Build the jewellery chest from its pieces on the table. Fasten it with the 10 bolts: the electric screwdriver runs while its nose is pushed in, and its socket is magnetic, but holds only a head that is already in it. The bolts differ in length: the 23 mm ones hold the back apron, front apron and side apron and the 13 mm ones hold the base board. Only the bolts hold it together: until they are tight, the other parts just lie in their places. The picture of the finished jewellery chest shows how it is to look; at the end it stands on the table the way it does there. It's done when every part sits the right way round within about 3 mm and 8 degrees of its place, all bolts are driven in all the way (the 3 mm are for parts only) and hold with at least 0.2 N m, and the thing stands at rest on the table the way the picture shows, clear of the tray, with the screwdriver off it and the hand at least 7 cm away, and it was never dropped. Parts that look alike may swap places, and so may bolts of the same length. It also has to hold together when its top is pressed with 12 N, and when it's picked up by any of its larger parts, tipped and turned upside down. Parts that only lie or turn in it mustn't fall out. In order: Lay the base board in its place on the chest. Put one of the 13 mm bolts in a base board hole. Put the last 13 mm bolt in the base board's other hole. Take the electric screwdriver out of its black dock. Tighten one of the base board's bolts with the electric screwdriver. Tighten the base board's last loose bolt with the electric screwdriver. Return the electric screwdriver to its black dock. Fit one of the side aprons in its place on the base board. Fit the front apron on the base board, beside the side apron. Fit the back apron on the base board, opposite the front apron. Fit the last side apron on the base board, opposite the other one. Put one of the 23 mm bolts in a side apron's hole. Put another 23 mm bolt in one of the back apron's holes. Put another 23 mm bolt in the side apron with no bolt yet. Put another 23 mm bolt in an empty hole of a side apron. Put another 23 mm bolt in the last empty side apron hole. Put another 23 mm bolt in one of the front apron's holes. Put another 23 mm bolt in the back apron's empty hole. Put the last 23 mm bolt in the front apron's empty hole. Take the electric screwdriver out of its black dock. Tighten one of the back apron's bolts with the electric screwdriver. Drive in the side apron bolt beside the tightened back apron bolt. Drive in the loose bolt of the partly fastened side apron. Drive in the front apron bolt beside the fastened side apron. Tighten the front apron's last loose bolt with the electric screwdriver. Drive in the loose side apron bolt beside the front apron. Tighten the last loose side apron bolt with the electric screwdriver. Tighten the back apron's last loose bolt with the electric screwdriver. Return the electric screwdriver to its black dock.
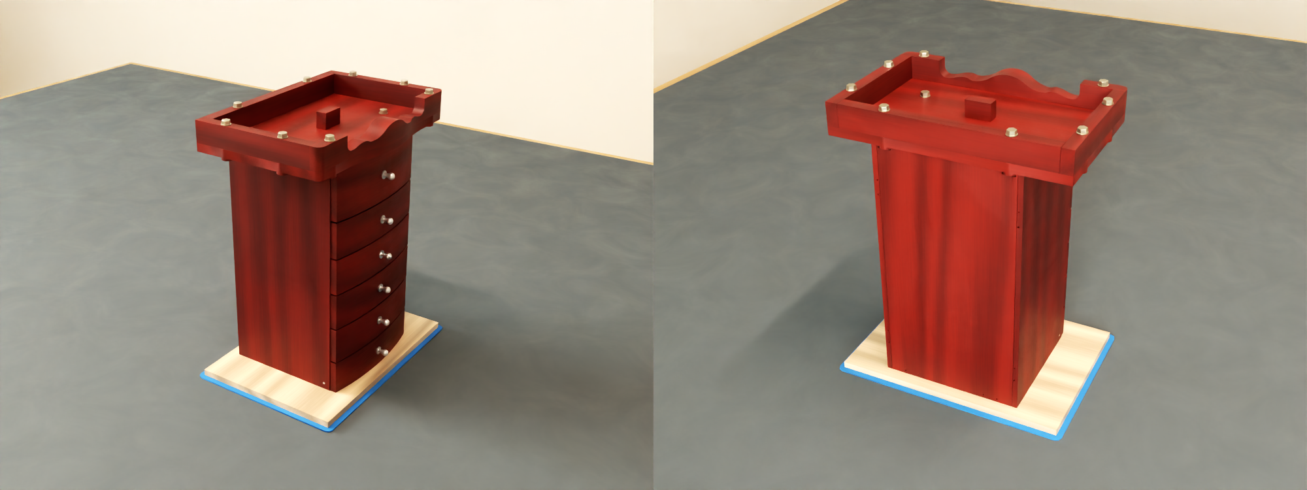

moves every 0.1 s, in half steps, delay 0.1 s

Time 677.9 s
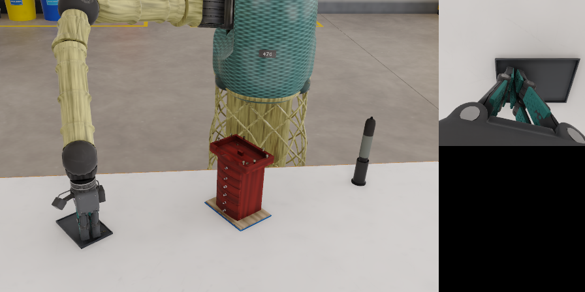C529 R418709502500600500456500590006e400583599

R518446509497486507500e492462515
R525444514494478511500
R524450512492472512500
R522460510490468512500
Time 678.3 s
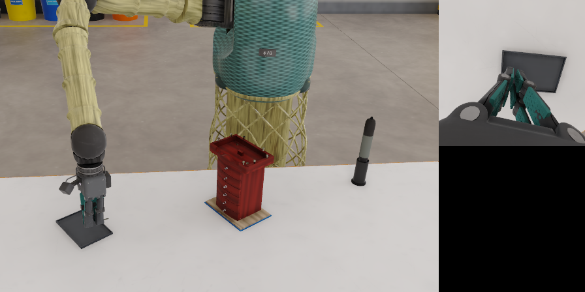C529 R422698503494600496445501584006e399575602

R522464508488466514500e495464521
R522466510488466514500
R524468512488468512500
R526470512486466511500
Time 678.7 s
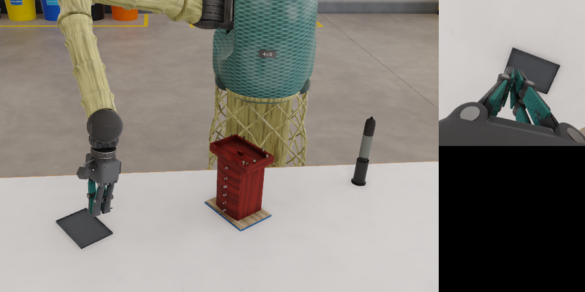C529 R427691506487598485426501567006e398567606

R527474514485466509500
R529474513485468507500e483480529
R529474513483468507500
R531476515483466507500
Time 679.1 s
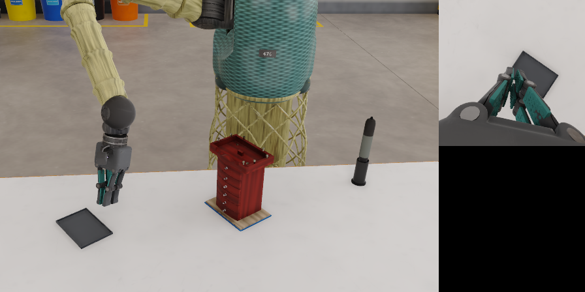C529 R432685508486594470412502547006e395561612

R533476515483466505500
R533476515483466505500e476500537
R531478515482466503500
R531478515482468501500
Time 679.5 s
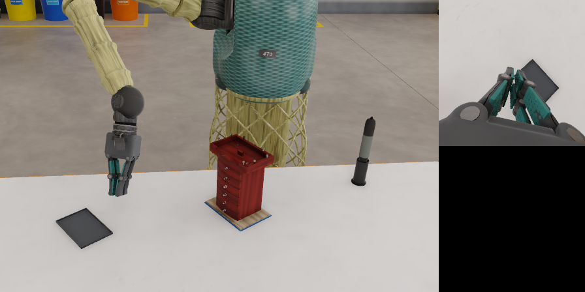C529 R439680511492589455403502522006e391559618

R531478515482466499500
R533480515482466499500
R533478515482466499500
R533480517481466497500
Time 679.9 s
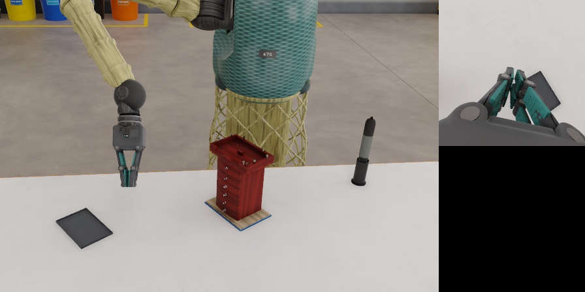C529 R446675514505582443400504497006e385561627

R535480516483466495500
R535480516483466495500
R533480515483466493500
R533482517483466493500
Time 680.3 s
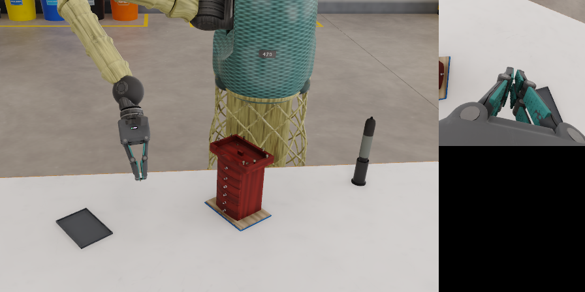C529 R453671518523573436404504471006e380564635

R534482519484466491500
R536480518484466491500
R535480516484466489500
R535480516486466488500
